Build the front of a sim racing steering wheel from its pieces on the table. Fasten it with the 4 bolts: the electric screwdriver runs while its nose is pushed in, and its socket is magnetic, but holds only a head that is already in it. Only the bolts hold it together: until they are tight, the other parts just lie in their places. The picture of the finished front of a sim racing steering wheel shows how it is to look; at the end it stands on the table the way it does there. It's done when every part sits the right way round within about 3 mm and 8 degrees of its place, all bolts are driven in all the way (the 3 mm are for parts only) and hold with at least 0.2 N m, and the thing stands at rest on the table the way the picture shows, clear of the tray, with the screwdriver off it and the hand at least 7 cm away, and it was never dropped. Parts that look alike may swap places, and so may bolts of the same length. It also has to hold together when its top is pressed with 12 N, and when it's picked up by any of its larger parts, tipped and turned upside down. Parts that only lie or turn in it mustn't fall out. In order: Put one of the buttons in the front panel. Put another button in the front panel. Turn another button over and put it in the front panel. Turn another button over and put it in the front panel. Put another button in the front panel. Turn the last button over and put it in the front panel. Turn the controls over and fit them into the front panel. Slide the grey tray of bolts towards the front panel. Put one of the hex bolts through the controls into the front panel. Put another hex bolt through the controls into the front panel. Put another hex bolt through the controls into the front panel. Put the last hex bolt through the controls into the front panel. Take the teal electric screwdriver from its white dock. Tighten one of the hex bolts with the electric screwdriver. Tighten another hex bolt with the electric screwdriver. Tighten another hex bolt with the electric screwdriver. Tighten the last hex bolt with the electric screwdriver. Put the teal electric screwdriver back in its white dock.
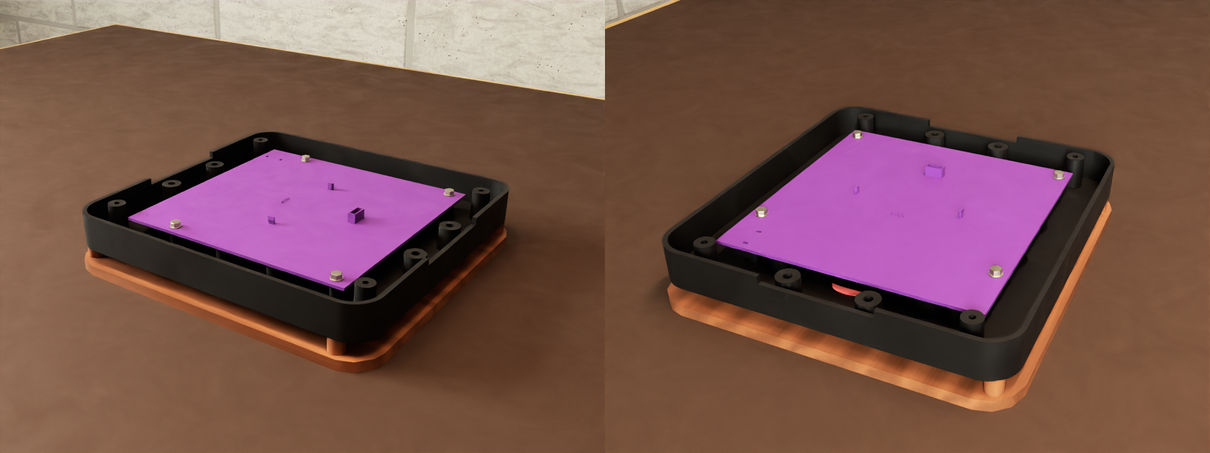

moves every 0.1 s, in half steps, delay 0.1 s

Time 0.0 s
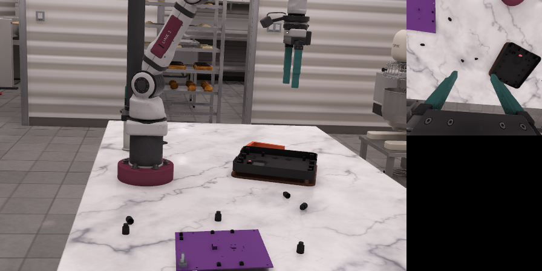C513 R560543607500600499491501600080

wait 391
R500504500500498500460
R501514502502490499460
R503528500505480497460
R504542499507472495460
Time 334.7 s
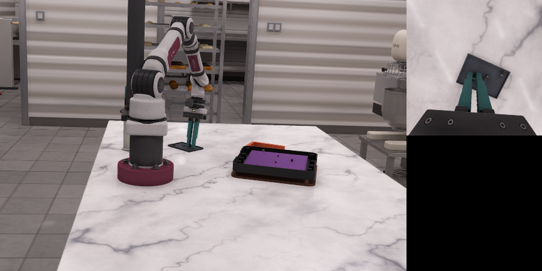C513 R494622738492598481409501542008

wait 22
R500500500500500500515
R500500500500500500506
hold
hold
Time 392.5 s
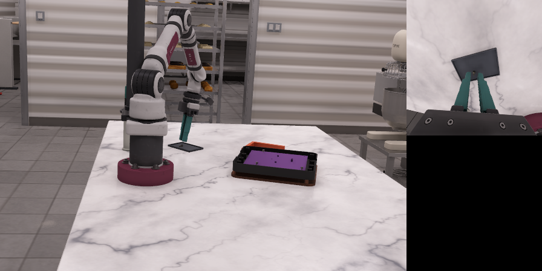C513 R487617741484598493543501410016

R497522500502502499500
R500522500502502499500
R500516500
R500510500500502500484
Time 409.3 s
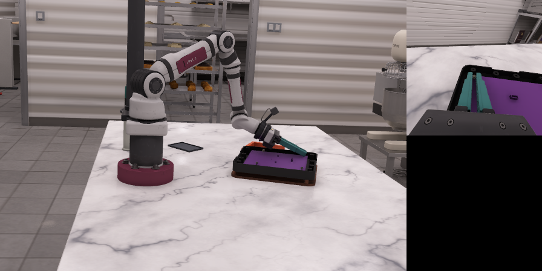C513 R593611692590541486484502401008

R500494500
R502482499
R500476497503504498500
R499476496505510494500
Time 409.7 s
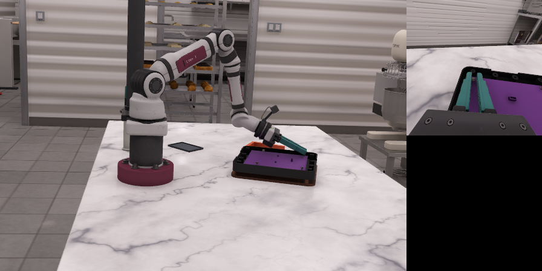C513 R593609691590541486484502401012

R495476493510518490540
R490472490515526490540
R486470488518532487540
R482472485518534487534
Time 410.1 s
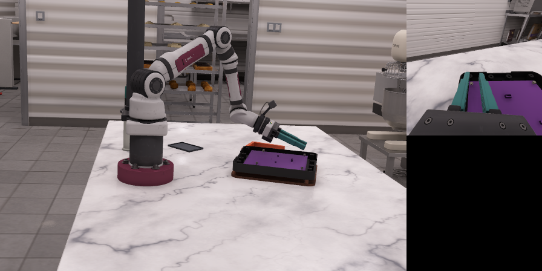C513 R592603690590536477470512405029

R478474486519534489500
R474478484519534489500
R470480485519534489500
R466482487518534490500
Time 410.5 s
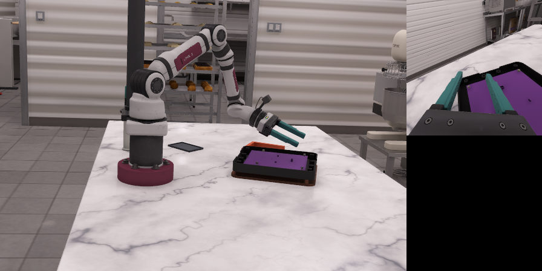C513 R587598687585534460451528418056

R461484490518534490500
R454490491517534493500
R450492491517534493500
R447492494518536495500
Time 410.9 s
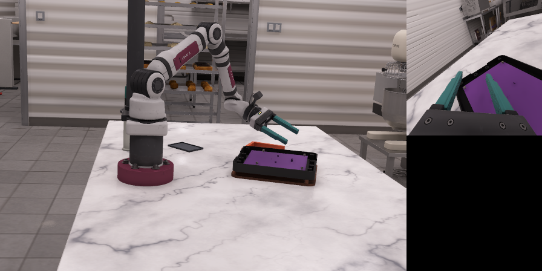C513 R578595684576535445435541436056

R442494497518536495500
R435498502518538497500
R431502502516538498500
R427504505516538498500
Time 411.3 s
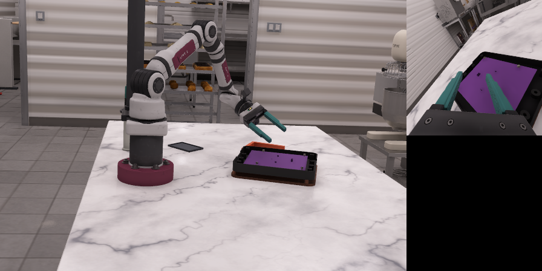C513 R565595684561540432423551461056

R421504506517536500500
R415506511517538503500
R409506517515538504500
R406506522515538504500
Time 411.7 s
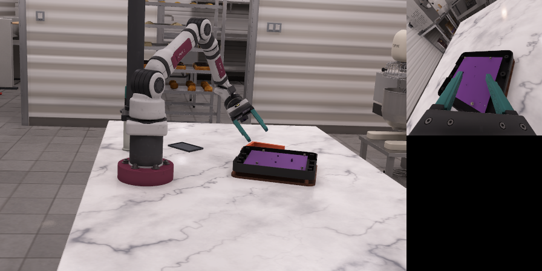C513 R548596686543549424417554488056

R404506526515538507500
R401504530514538510500
R399502534512538511500
R394500538514538512500
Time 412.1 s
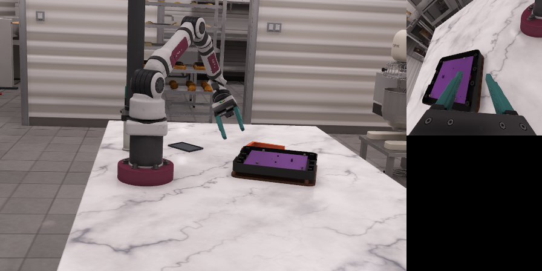C513 R528597692520559422415550516056

R391498540512538514500
R388492542512536516500
R389488544510534518500
R390482546509534520500
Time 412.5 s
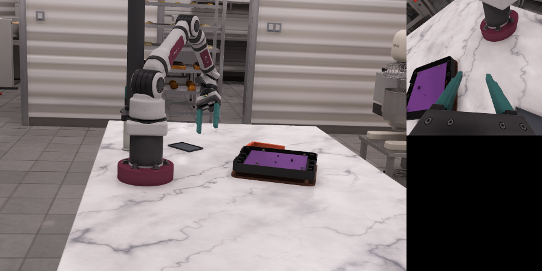C513 R505596701495566425418540541056

R393478546508532521500
R395476545508530521500
R397474545506530523500
R396468546504528524500
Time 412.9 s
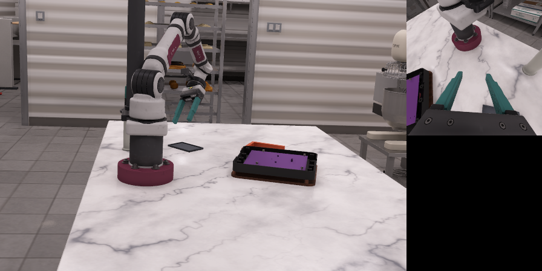C513 R483591711471568432424526559056

R395460549504526524500
R396454554503526525500
R400450553502526528500
R404446548504524529500
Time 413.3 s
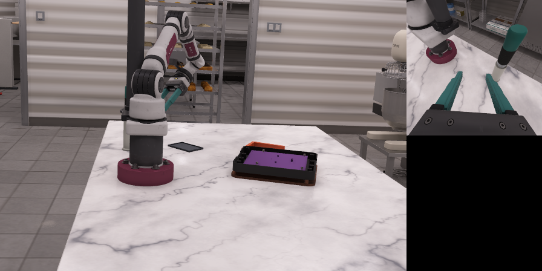C513 R461583722449563441433513573056

R416450537501520526500
R431464524499514520500
R452480512500510514500
R471498501
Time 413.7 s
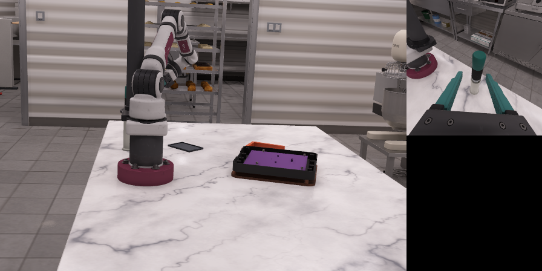C513 R445574729433554449440502580056

R487506495
R495504496
hold
hold
hold
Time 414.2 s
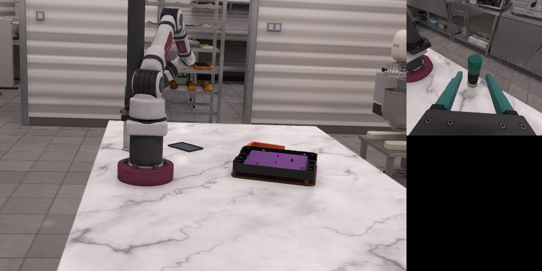C513 R442574728431553450442501581056

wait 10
R496504498
R489510491
R478518483
R472522478
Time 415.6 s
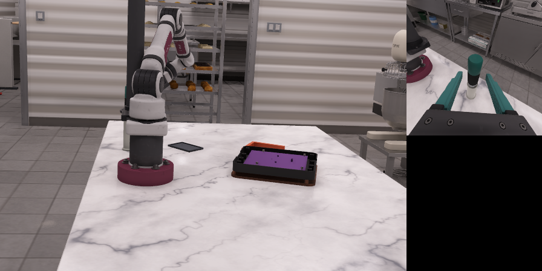C513 R440576727431553450442501581056

R472522478
R480516485
R489510491500500497464
hold
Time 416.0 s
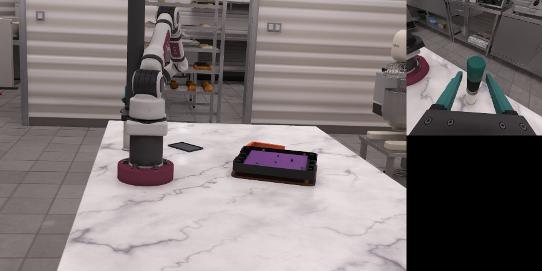C513 R435580723431553450442501581056

hold
hold
hold
hold
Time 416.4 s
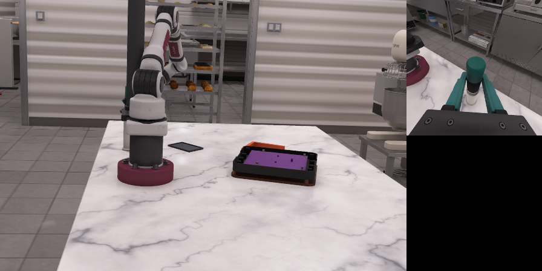C513 R435580723432553450442501581034

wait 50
R500494500
R500470500
R500442500
R500418500
R498406501500500503500
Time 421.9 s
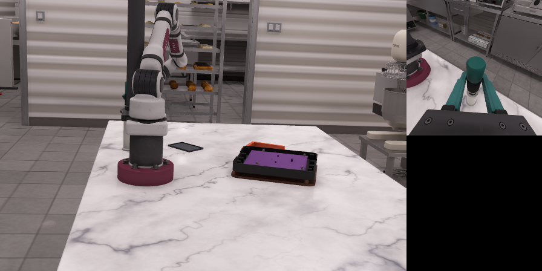C513 R435574723432554450442501581034

R500394503
R501394504501500502500
R502422510507500500500
R508456519516498498500
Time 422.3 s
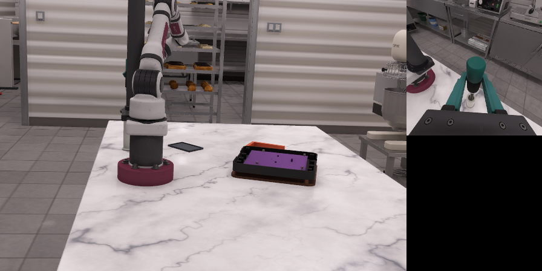C513 R435553723432554451442500582034

R524480524523494494500
R543492526527490490500
R559502522530486486500
R569510518529482482500
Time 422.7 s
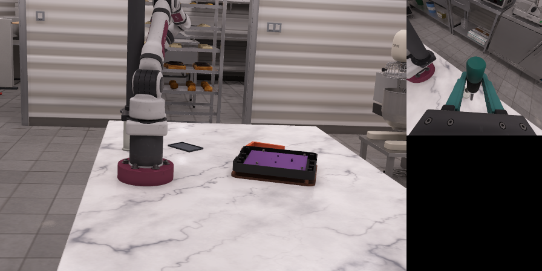C513 R440548728436564458439491578034

R576516517528480480500
R581516518527480479500
R589514518524478478500
R593512518523476477500
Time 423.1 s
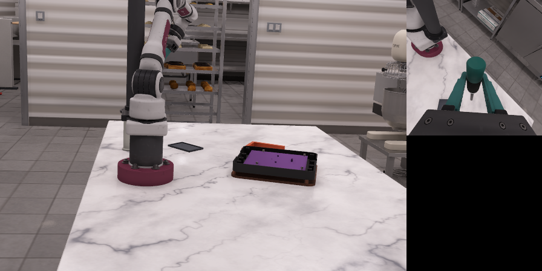C513 R456550731451580465427485567034

R595512514520476476500
R597510510517476476500
R599508506514474475500
R601506505510472473500
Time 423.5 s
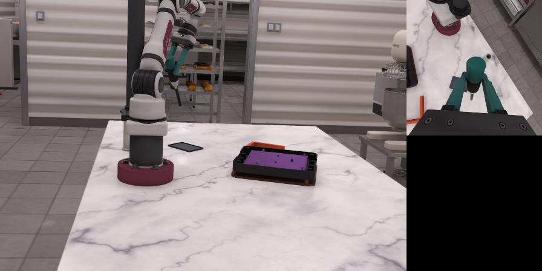C513 R475553734470591470415489552034

R606504501508472473500
R609500494505472472500
R610498489500470473500
R606496484496470473500
